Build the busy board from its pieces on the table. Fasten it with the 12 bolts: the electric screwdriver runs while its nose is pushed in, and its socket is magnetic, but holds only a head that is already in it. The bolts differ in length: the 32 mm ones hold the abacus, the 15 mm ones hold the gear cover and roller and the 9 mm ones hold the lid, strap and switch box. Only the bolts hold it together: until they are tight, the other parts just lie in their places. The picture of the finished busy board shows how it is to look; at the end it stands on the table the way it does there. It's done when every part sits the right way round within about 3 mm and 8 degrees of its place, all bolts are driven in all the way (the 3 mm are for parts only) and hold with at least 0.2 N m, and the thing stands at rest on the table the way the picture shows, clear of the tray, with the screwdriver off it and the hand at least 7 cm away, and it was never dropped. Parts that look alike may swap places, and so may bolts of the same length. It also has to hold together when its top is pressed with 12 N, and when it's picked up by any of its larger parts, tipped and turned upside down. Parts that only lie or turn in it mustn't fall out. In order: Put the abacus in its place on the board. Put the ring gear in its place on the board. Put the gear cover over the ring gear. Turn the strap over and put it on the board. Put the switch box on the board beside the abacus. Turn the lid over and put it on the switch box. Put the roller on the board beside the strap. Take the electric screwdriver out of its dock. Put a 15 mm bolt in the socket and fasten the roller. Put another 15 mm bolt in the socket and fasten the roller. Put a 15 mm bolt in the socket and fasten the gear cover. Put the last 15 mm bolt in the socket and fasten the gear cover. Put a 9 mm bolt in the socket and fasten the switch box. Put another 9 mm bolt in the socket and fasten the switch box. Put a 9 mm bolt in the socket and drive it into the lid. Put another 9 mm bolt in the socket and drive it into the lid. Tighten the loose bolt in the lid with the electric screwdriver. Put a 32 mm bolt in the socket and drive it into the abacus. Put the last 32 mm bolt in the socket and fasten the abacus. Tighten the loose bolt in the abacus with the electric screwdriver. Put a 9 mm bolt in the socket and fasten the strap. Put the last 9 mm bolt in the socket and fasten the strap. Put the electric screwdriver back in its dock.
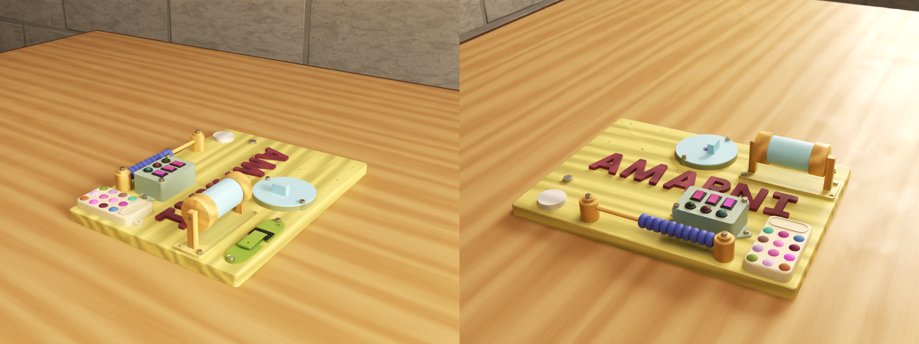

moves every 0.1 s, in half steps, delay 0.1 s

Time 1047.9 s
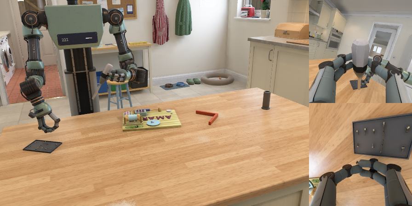C520 R373642548538592489409539515000t500495628i512505630m488504630e328596629 L437584581438477425430474567027t500522644i512477646m488477646e451599700

R550482538482452473500t500502499i500498499m500498499
R552482539482450473500
R552480539482450473500t500503499
R552478539482450473500m500498499
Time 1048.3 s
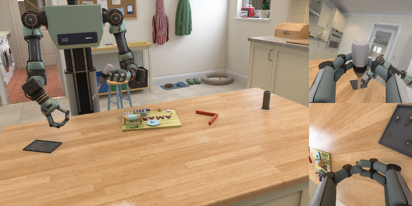C520 R386638556558581496421556476000t500495628i512505630m488504630e327598634 L437584581438477425430474566027t500522644i512477646m488477646e451599700

R550478538482450473500t500503498
R552476539482450473500i500497499m500497499
R553478535482452473500
R553480535484454473500
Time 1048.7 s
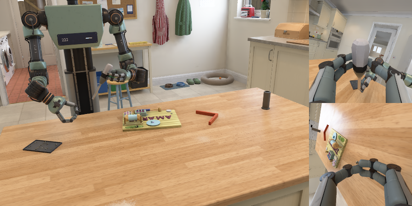C520 R398633564573568511449564442000t500495628i512505630m488504630e331597634 L437584581438477425430474566027t500522644i512477646m488477646e451599700

R540484527487462480500
R528488520490472485500
R514492510496486493500
hold
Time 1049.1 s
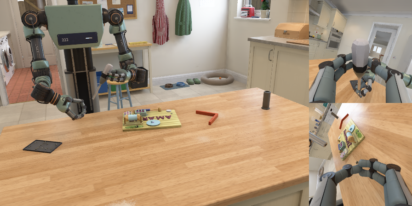C520 R407630569577558526478563425000t500495629i512504630m488504630e336596631 L437584581438477425430474566027t500522644i512477646m488477646e451599700

R498498501500500500500
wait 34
Lm500527489
hold
hold
hold
hold
hold
hold
hold
hold
hold
hold
hold
hold
hold
hold
hold
hold
hold
hold
hold
hold
hold
hold
hold
L496502501494506498500
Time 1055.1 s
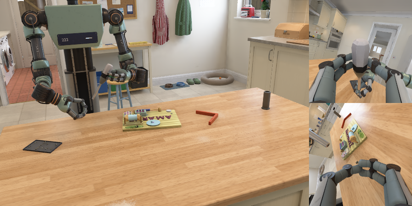C520 R408630570577557527480563425000t500495629i512504630m488504630e337595630 L437584581438477425430474566027t500522644i512477646m488477646e451599701

L492510498486516496500
L491516495482524497500
L489520495480528497500
L489518495479526494500
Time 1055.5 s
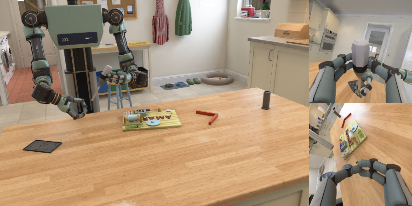C520 R408630570577557527480562425000t500495629i512504630m488504630e337595630 L435587581430472435437481576027t500522644i512477646m488477646e452599694

L489518495479528494500
L488516497479528494500
L488516497478526496500
L487518494483522495500
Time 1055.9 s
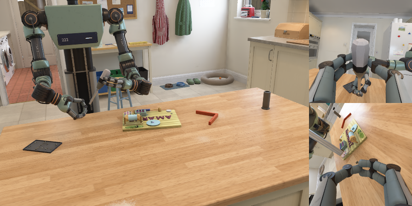C520 R408630570577557527480562425000t500495629i512504630m488504630e337595630 L433591580417465455454496589027t500522644i512477646m488477646e454597679

L485520494490514497500
L488514497494506498500
L493504502
hold
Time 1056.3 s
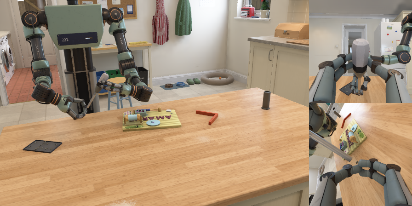C520 R408630570577557527480563425000t500495629i512504630m488504630e337596630 L431596579413463468464505593027t500522644i512477646m488477646e454594668

hold
hold
hold
hold
hold
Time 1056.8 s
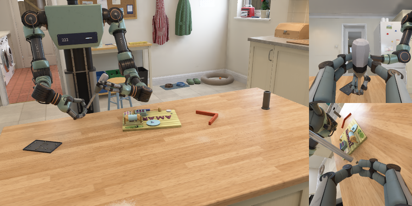C520 R408630570577557527480563425000t500495629i512504630m488504630e337595630 L430596579412463468464505593027t500522644i512477646m488477646e454594668

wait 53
Lt500469485m500526490
L499498502
L501500502
L501502502
R499496502
L499500504
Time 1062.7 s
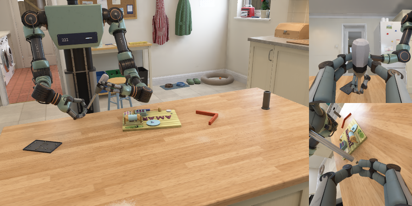C520 R408630570577557527480563425000t500495629i512504630m488504630e337595630 L431597579412463468464505593027t500522644i512477646m488477646e454594668

L497500503
L498502501
L496502501
L496500501
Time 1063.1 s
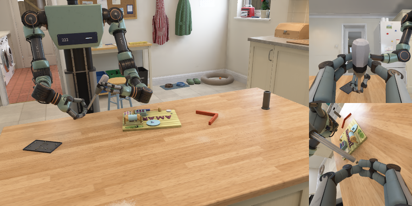C520 R408630570577557527480563425000t500495629i512504630m488504630e337595630 L431598579412463468464505593027t500522644i512477646m488477646e454594667

L496500501
R497498503 L496500501
L496500501
hold
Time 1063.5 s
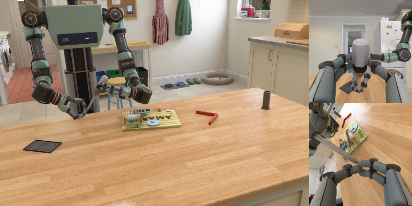C520 R408630570577557527480563425000t500495629i512504630m488504630e337596630 L430598579412463468464505593027t500522644i512477646m488477646e454594667

L498500501
L496500501
hold
L496500501
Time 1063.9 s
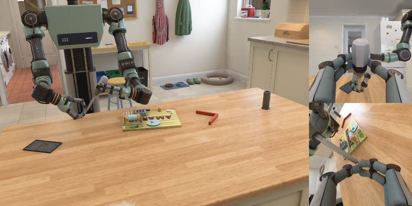C520 R408630570577557527480563425000t500495629i512504630m488504630e337596630 L430599579412463468464505593027t500522644i512477646m488477646e454594667

hold
hold
hold
L499496502
L501492502
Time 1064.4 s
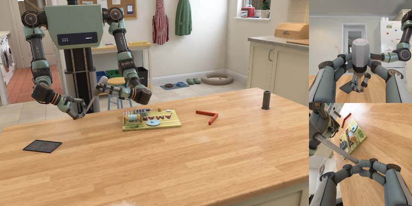C520 R408630570577557527480563425000t500495629i512504630m488504630e337596630 L429599579412463468464505593027t500522644i512477646m488477646e454594666

L503490505
R499498502 L503490505
hold
hold
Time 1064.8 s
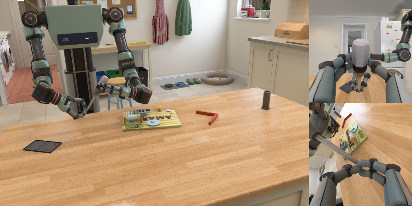C520 R408629570577557527480563424000t500495629i512504630m488503630e337596630 L430598579412464468464505593027t500522644i512477646m488477646e454594667

L499494502
hold
hold
hold
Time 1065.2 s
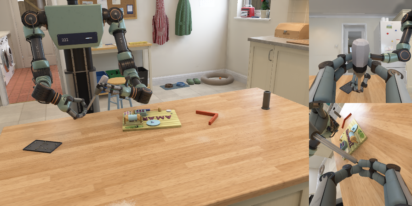C520 R408630570577557527480563424000t500495629i512504630m488503630e337596630 L430598579412464468464505593027t500522644i512477646m488477646e454594667

hold
hold
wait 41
R498500501t500503498i500499499m500499499 L501494502
R498502501t500498500i500503500m500504500 L505488503
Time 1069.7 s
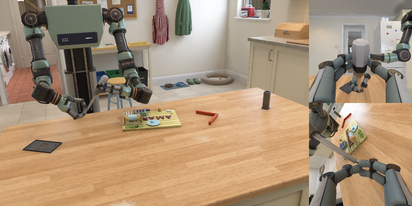C520 R408630570577557527480563425000t500495629i512504630m488503630e337596630 L430598579412464468464505593027t500522644i512477646m488477646e454594667

R496504501t500492501i500509501m500509501 L515478506501500498500
R494506500t500489502i500511501m500511501 L532472513503498495500
R494506500t500491501 L553476518506494491500
R496502501 L577486521510490486500
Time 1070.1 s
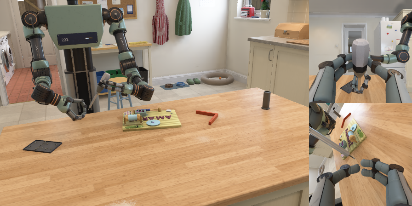C520 R407631569577557527480563425005t500489630i512510631m488510631e336596630 L434594580412466467464505593027t500522644i512477646m488477646e457594669

L589494522513486481500
L589498522514486479500
L587496521514486479500
L586494519514486479500
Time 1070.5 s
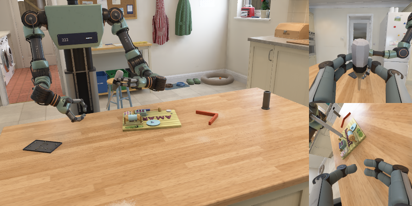C520 R407632569577557527480563425014t500484630i512515631m488515631e336596630 L453594584412481457456502590027t500522644i512477646m488477646e470592679

L586494521514484479500
L588496519512484478500
L588498519512486478500
L588498519514486479500
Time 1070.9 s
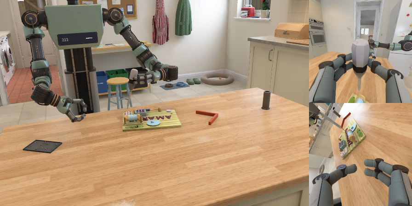C520 R407632569577557527480563425014t500484630i512515631m488515631e336596630 L472594588416501446446501584027t500522644i512477646m488477646e484585688

L584504518513486481500
L580514519513486481500
L564530517510488484500
L534554511505494489500
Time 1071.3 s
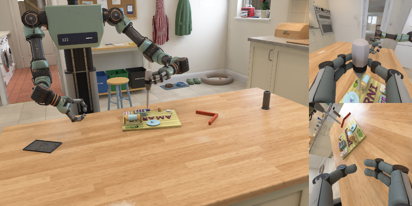C520 R407632569577557527480563425014t500484630i512515631m488515631e336596630 L492597591423519439438501578027t500522644i512477646m488477646e494577692

L511562505
L498548499
L496528501500498500500
R498498501
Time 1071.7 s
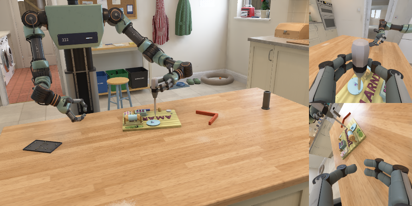C520 R407632569577557527480563425014t500484630i512515631m488515631e336596630 L497609592426524437436502577027t500522644i512477646m488477646e492578689

hold
hold
hold
hold
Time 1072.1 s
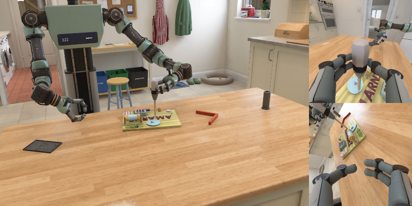C520 R407632569577557527480563425014t500484630i512515631m488515631e336596630 L497610592426524437435502576027t500522644i512477646m488477646e492579689

hold
L498496501
hold
hold
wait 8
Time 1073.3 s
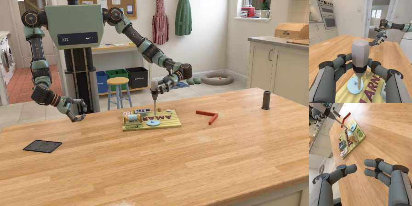C520 R407632569577557527480563425014t500484630i512515631m488515631e336596630 L497610592426524437435502576027t500522644i512477646m488477646e492579689

hold
hold
hold
hold
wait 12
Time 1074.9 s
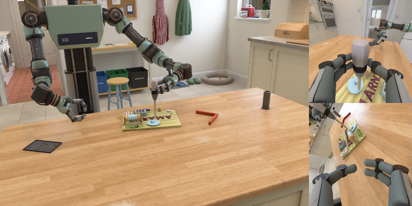C520 R407632569577557527480563425014t500484630i512515631m488515631e336596630 L497610592426524437435502576027t500522644i512477646m488477646e492579689

hold
hold
hold
hold
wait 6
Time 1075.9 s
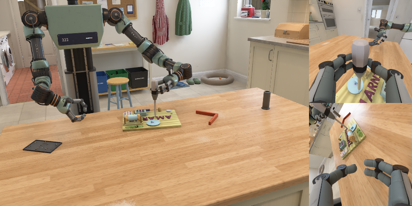C520 R407632569577557527480563425014t500484630i512515631m488515631e336596630 L497610592426524437435502576027t500522644i512477646m488477646e492579689

hold
hold
hold
hold
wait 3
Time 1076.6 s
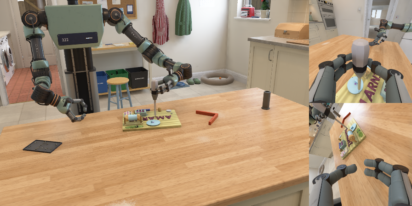C520 R407632569577557527480563425014t500484630i512515631m488515631e336596630 L497610592426524437435502576027t500522644i512477646m488477646e492579689

hold
hold
hold
hold
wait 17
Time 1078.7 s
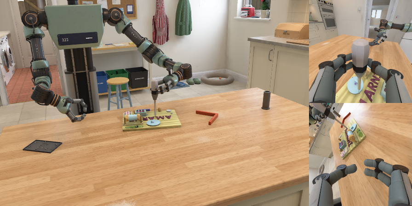C520 R407632569577557527480563425014t500484630i512515631m488515631e336596630 L497610592426524437435502576027t500522644i512477646m488477646e492579689

hold
hold
hold
hold
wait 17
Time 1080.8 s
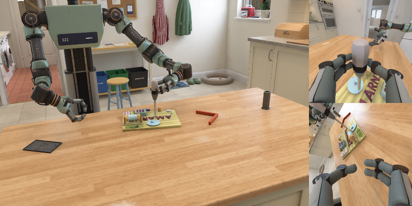C520 R407632569577557527480563425014t500484630i512515631m488515631e336596630 L497610592426524437435502576027t500522644i512477646m488477646e492579689

hold
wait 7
L497498503
hold
L499498504
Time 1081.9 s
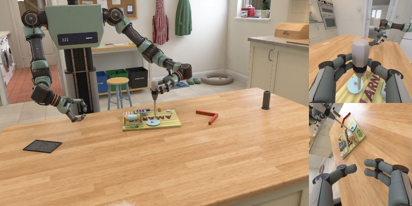C520 R407632569577557527480563425014t500484630i512515631m488515631e336596630 L497611592426524437435502576027t500522644i512477646m488477646e492579689

L498500501
L498500501
L498500501
hold
